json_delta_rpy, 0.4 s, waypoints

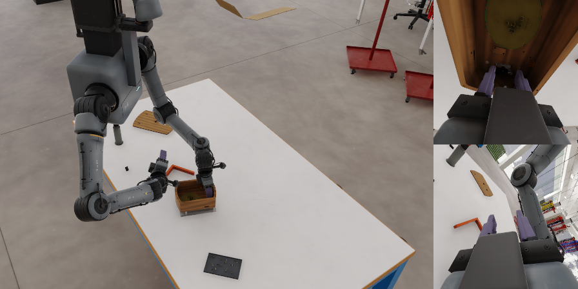R 196 -8 1013, -22 97 -10, 35 18 92, 46. L 413 9 826, 9 6 -99, -42 91 1, 44. Base. Camera 693 -1348 2277, -14 76 -64, 98 20 3

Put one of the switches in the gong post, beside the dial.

{"right": {"position": {"x": 0.2, "y": -0.1, "z": 0.0}}, "left": {"position": {"x": -0.6, "y": -0.2, "z": 83.8}, "rotation": {"roll": 0.2, "pitch": 0.0, "yaw": 0.0}}}
